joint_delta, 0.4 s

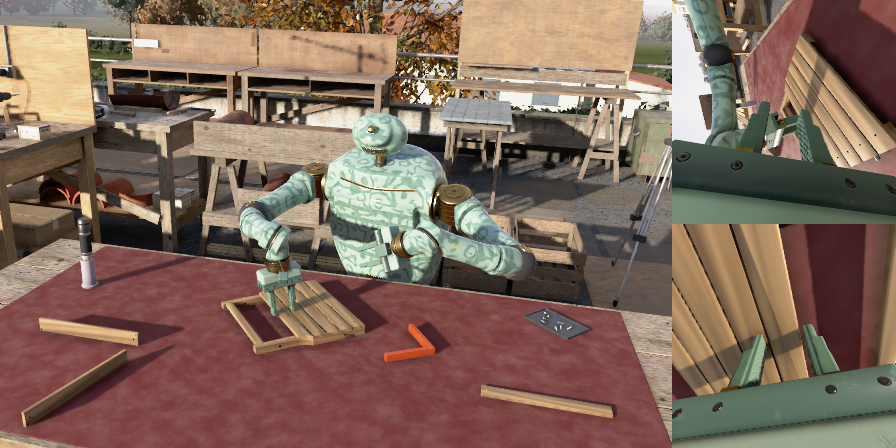R joints 98 13 -73 69 -142 124 135, 619 -60 39, -9 6 -99, 82 -56 -11, 43. L joints 84 55 -53 110 150 -79 51, 502 116 187, -11 -88 -47, 25 43 -87, 32. Torso joints 144. Base. Camera 1915 787 826, -83 -44 -33, -48 88 3

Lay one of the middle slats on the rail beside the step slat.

R529499498500510523493500 L546519458463521433592526
